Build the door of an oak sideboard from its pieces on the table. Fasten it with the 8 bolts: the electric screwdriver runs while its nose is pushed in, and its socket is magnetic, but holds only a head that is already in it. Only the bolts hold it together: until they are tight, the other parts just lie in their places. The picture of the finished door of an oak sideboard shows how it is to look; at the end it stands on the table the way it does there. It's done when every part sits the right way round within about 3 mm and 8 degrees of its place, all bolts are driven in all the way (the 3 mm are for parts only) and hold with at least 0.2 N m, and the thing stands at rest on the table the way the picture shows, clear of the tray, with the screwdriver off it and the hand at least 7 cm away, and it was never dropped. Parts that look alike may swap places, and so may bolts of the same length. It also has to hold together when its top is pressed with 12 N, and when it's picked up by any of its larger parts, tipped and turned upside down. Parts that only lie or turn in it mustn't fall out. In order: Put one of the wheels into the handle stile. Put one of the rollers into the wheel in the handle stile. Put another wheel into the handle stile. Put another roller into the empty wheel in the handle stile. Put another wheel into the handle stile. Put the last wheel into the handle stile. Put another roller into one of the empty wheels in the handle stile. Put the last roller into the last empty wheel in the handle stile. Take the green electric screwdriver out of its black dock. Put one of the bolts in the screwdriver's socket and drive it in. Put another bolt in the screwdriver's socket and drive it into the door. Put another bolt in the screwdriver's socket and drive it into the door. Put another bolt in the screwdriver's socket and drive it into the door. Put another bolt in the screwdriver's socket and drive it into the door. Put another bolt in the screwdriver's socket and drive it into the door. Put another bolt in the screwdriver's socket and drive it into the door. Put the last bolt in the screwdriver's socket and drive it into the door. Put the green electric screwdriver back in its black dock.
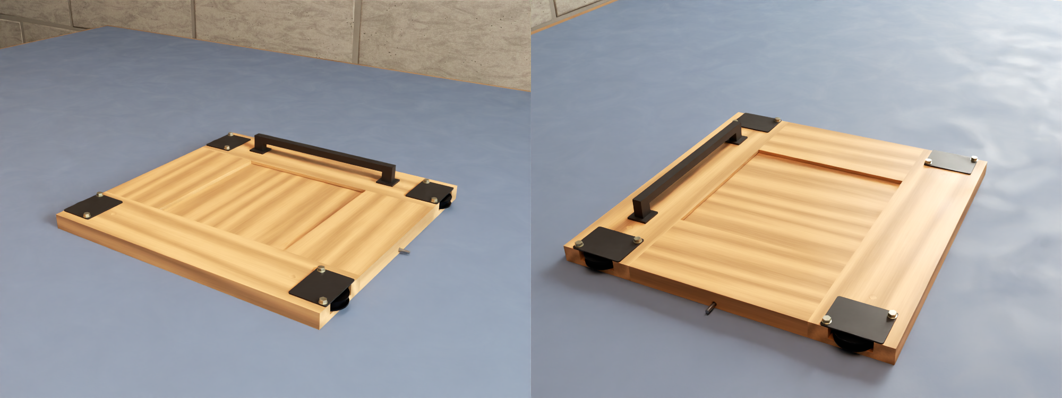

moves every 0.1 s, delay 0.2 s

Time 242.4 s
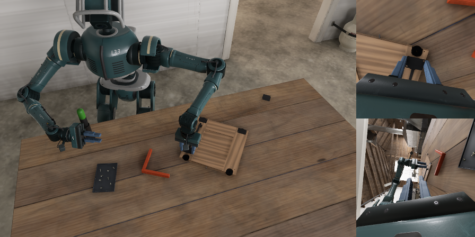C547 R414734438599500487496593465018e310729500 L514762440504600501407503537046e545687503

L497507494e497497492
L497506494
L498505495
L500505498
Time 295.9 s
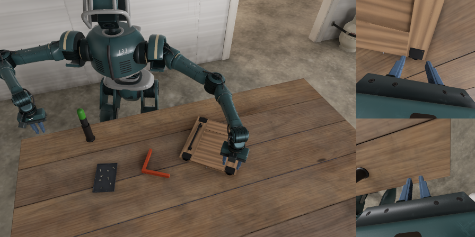C547 R335749458501600500404501471018e291688518 L561758415497600500592503461053e543697489

L474482507500512500500
L466481509500515500500
L461481511501517500500
L460482513501518501500
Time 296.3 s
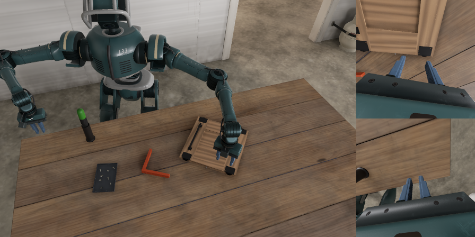C547 R335749458501600500404501471018e291688518 L551752417498600500585502448053e546695493

L460482513500518501500
L459482513500517500500
L457483512501517500500
L455484513501518501500
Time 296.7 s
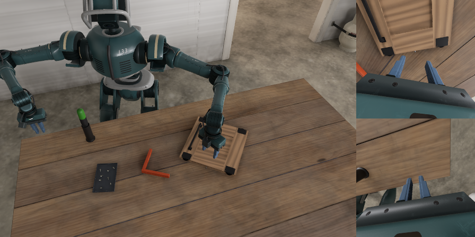C547 R335749458501600500404501471018e291688518 L533744423498600501568502427053e549693498

L454484513500518501500
L454485512500518501500
L453487511501518500500
L454488512501517500500
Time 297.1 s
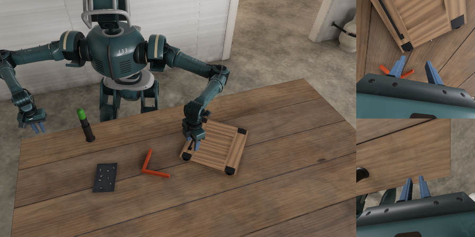C547 R335749458501600500404501471018e291688518 L514737429498600501546502411053e548692497

L454488512500518501500
L456488512500518501500
L456488512501517500500e485497479
L456489512501517500500
